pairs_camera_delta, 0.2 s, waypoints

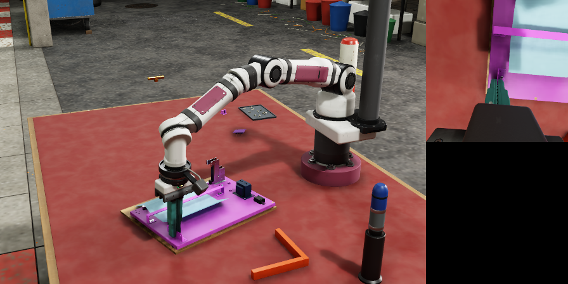R -87 202 1228, -4 90 44, 78 -25 58, 0. Camera 1456, -2 -92 -38

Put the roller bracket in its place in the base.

position x=+1 y=+1 z=+2 rotation rx=+0.2 ry=-0.1 rz=+0.2 grip=-1
